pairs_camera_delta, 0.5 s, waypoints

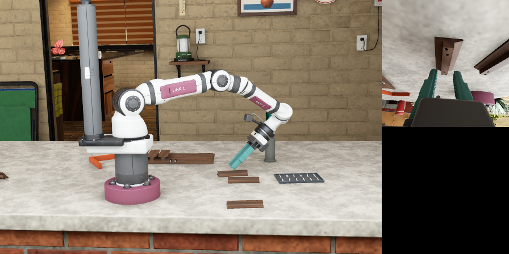R 148 130 1748, -69 73 4, 13 18 -98, 26. Camera 487, -2 -98 -18

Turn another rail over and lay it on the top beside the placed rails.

position x=-1 y=+13 z=+3 rotation rx=+0.0 ry=+0.0 rz=-0.1
